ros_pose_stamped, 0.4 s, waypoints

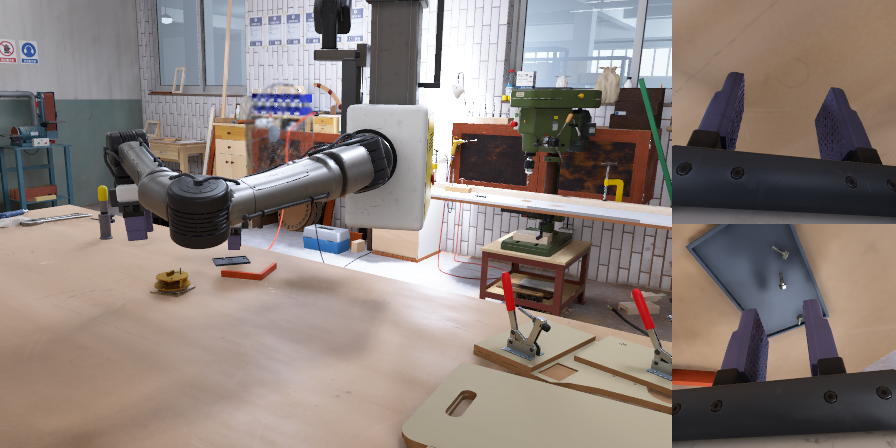R 557 -357 56, 0 0 -100, 28 -96 0, 32. L 489 331 267, -8 -3 -100, -34 94 0, 60. Base. Camera -160 1422 557, 20 -95 -22, -98 -21 1
right_pose: {position: {x: 0.5569, y: -0.3568, z: 0.0565}, orientation: {x: 0.990, y: 0.141, z: 0.001, w: 0.002}}
right_gripper: {position: 0.0317}
left_pose: {position: {x: 0.4890, y: 0.3312, z: 0.2667}, orientation: {x: 0.173, y: -0.984, z: 0.008, w: 0.041}}
left_gripper: {position: 0.0596}
base: {forward: 0.0000, left: 0.0000, turn_left: 0.000}

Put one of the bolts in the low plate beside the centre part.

right_pose: {position: {x: 0.5569, y: -0.3575, z: 0.0494}, orientation: {x: 0.988, y: 0.140, z: -0.070, w: 0.009}}
right_gripper: {position: 0.0267}
base: {forward: 0.0000, left: 0.0001, turn_left: 0.000}
